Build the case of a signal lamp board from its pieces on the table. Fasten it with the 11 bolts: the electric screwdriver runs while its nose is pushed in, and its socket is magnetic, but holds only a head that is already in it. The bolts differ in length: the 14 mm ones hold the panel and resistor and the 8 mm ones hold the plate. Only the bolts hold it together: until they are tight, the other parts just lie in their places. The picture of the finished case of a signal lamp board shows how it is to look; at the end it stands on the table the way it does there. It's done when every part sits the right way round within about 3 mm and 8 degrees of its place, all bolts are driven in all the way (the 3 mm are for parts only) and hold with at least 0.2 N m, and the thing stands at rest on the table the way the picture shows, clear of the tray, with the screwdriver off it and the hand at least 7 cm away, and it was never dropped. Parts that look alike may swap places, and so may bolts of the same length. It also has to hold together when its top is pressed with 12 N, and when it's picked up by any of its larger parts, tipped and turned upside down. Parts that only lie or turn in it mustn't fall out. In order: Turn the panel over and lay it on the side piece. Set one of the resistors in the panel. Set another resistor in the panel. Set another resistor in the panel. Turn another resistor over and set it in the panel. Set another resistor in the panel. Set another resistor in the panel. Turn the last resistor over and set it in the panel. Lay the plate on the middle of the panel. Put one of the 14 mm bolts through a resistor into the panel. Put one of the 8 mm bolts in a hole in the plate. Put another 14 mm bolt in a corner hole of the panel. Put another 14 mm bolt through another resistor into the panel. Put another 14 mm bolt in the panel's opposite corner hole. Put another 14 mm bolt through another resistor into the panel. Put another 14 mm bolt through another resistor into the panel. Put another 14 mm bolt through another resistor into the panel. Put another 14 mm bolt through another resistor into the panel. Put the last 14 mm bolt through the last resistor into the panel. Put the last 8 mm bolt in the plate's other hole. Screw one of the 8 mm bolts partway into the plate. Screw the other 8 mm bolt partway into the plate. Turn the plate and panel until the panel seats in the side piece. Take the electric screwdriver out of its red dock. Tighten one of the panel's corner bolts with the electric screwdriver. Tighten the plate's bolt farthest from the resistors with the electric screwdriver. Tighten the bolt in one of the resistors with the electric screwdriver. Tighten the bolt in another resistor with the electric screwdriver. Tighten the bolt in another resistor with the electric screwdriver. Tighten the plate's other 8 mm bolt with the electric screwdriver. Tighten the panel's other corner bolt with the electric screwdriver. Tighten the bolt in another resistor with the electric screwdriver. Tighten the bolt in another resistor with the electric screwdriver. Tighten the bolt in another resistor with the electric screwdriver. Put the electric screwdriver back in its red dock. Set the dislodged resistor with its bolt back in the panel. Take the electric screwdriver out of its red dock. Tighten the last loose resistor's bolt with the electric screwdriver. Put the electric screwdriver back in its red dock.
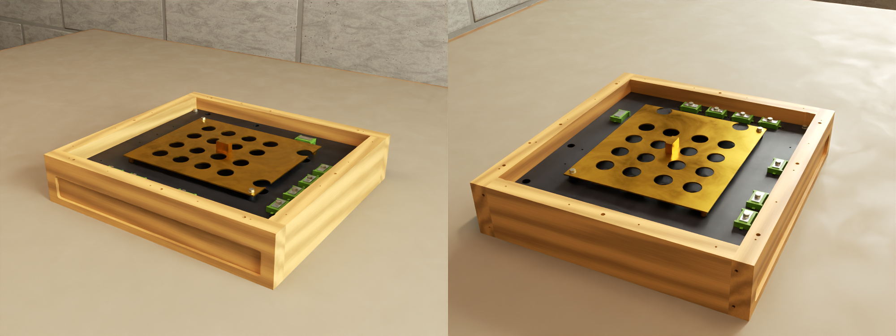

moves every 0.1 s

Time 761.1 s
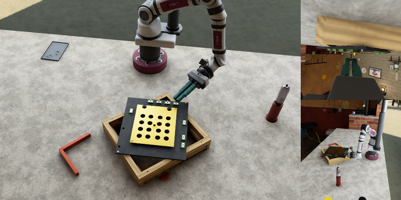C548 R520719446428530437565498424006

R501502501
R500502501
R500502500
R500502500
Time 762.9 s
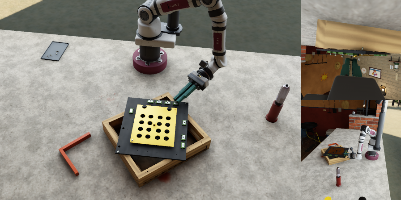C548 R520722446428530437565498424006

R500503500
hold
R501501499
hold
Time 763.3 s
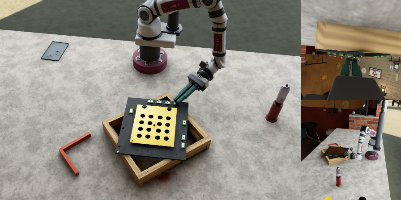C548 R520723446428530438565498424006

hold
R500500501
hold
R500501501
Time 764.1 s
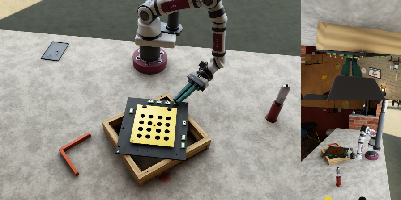C548 R520723447428530437565498424006

R500500499
hold
hold
R501500500
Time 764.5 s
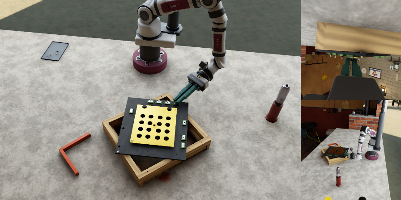C548 R520723446428530437565498424006

hold
R500501500
hold
R499501500
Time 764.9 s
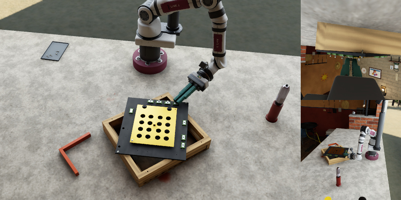C548 R520723446428530438565498424006

hold
hold
hold
R499502499
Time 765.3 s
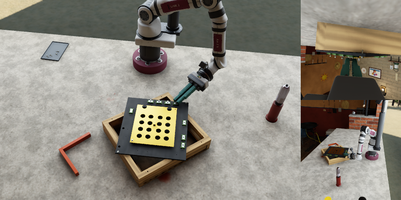C548 R520723446428530437565498424006

hold
R500500500
hold
hold
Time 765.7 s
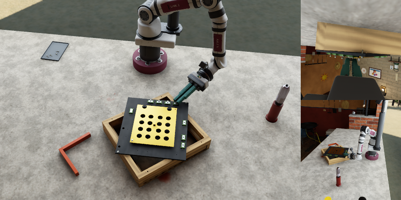C548 R520723446428530437565498424006

hold
hold
hold
hold
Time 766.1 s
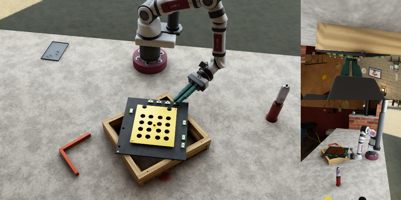C548 R520723446428530437565498424006

R499500499500500500514
R499500499500500500507
hold
hold
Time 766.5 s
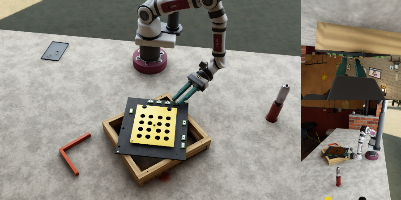C548 R520723446428530437565498424020

R500499500
R500496501
R501492501
R501491500
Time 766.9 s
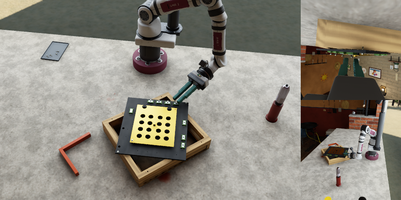C548 R520721446428530437565498424013

R500492500
hold
hold
R500500500
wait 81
R500499500
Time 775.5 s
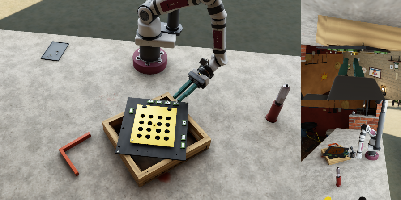C548 R520719446428530437565498424013

R499491500
R497483498499502499500
R485486494498509495500
R471494489497518490500
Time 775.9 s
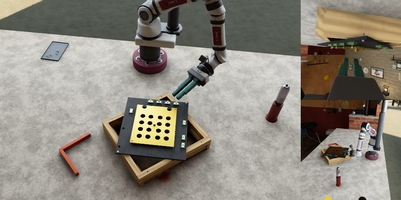C548 R517714445426532441561495421013

R461500487496523488500
R457502488495526487500
R454504491494526487500
R452505493493526487500
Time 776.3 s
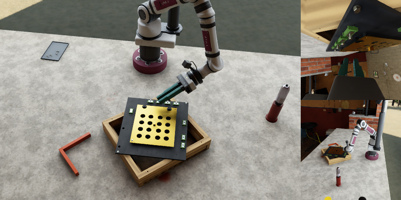C548 R500715440416544468526481405013

R452506495493526488500
R453505496492527488500
R454505498491527489500
R453505501491526490500
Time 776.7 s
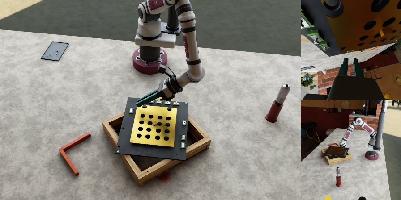C548 R480718438418557496483469406013

R453504503491526491500
R453503505490526491500
R453504508489526492500
R452504511489526493500
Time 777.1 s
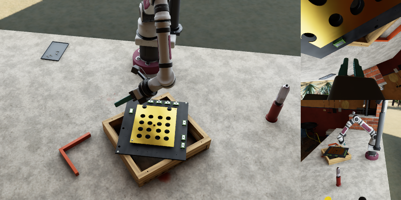C548 R462719440428568515449463422013

R451503514489527493500
R451502517489527494504
R453503520489526495500
R454505522489526496500
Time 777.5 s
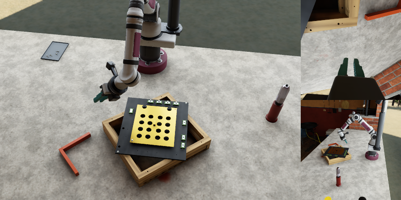C548 R440721447447579530418460459017

R455504524489526496497
R456503527489527497500
R457502529489527498500
R459503531489527499500
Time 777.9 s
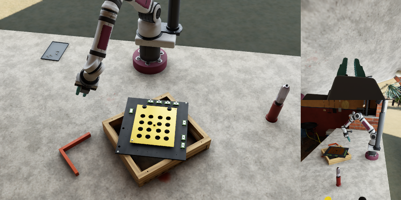C548 R421722457464587534407462501017

R461503534490526499500
R463504536490526500500
R464504539490526500500
R465505542490527501500
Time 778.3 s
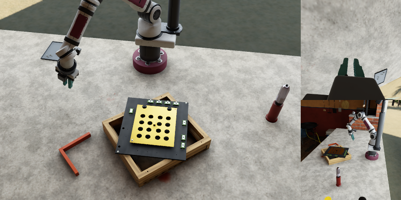C548 R405724472479593531415467542014

R467503544490527502500
R469502546491527502500
R471502549491527502500
R474504551491526503500
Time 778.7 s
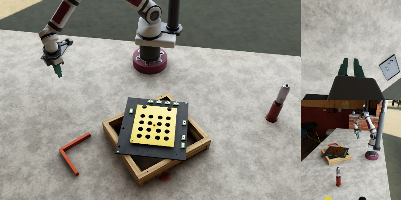C548 R391725491489597523439475576014

R476504553491526504500
R478504554492527504500
R481503554493527504500
R483503555493527504500
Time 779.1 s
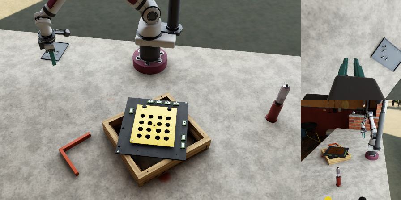C548 R382727513491599514474484595014

R486503557493527504500
R489503559493527505500
R492503559494527505500
R495504557495526505500
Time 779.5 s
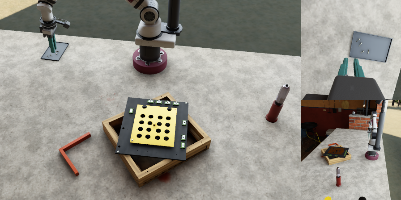C548 R377727535490599507509494599014

R498508546496521504500
R501514532498514503500
R501520517500507502500
R501524506500503501500
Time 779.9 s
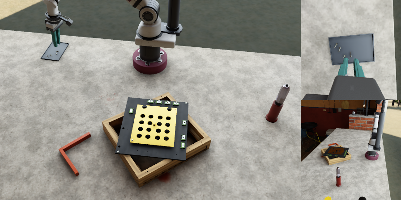C548 R375733552486599504536501593014

R501521501
R500516499
R500509499
hold
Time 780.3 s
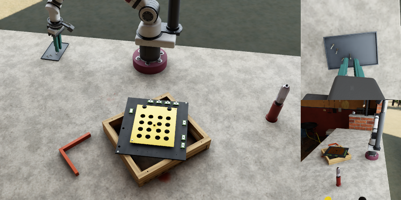C548 R376740552486599504537501593014

hold
R500500500
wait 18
R500500500500499500500
R500502500500496500500
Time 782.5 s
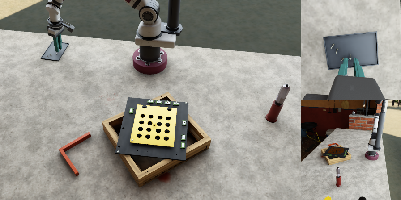C548 R376740552486599504536501593014

R500503500500492500497
R500504500501490500507
R500504499501490500514
R500504499500493500500
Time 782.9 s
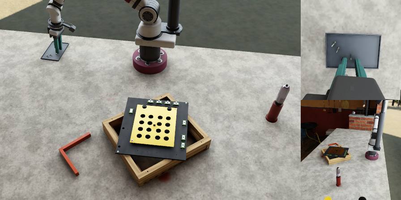C548 R376742552485599503524500597021

R500503500500496500490
R499503501
R500505500
R500500500
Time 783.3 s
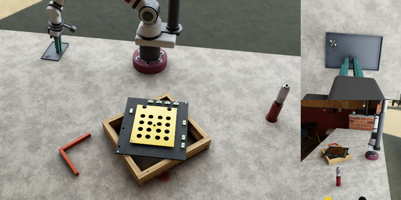C548 R376743552485599503520500598011

hold
hold
hold
hold
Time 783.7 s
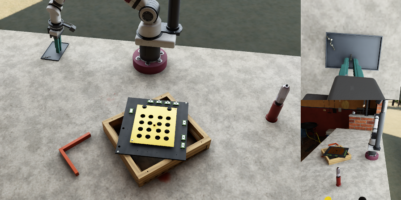C548 R375742552485599503520500598011

hold
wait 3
R500499500500500500504
R500497500
R500495501500500500508
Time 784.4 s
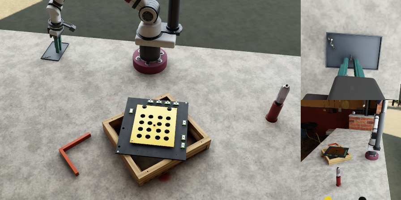C548 R375742552485599503520500598014

R500494501
R500495501
hold
hold
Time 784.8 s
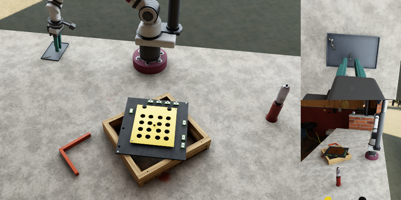C548 R375740552485599503520500598019

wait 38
R500500500500498500500
R500500500500495499500
R500499499501490498500
R500498499503482498500
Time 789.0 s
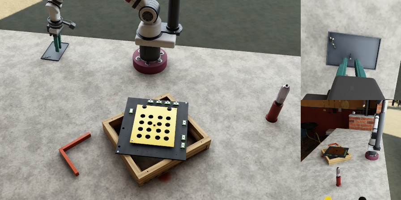C548 R375740552486599502515500599019

R499498498503475498500
R499498497503472497500
R499499497503470497500
R499499498503470497500
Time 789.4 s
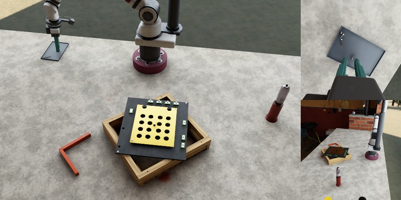C548 R375739551489599502473495596019

R499498498503470497503
R499498497503470498500
R498498497503470498500
R498498497502470498495
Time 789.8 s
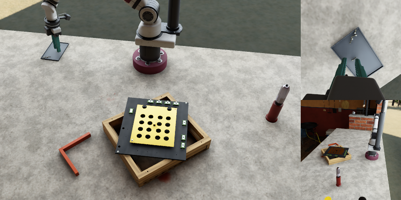C548 R375738550492600502433493574022

R499498497502470497500
R499498498502470497500
R499498498502470498500
R499498497501470498500
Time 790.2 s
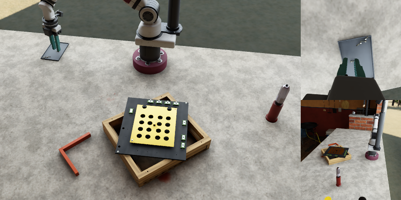C548 R374737549495600501408495538017

R499498497501470498500
R499498497501470498500
R499498497501470498503
R499498497501470498500
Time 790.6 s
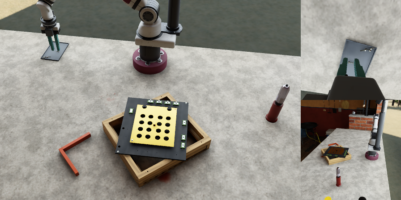C548 R374737548497600501400497493019

R498498498500470498496
R498498497500470498500
R499499497500472498500
R499504498500477498500
